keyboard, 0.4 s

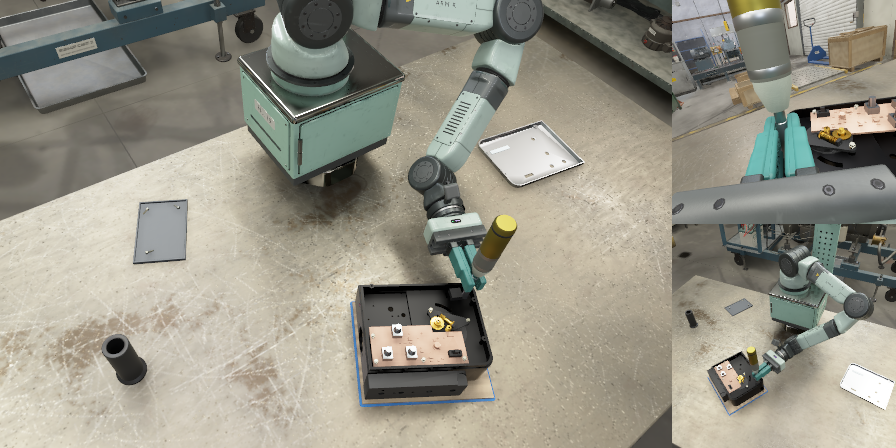R 287 713 431, 21 5 -98, -98 3 -21, 10. Camera 829, 6 80 60, 100 -8 0

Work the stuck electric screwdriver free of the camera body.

> x10
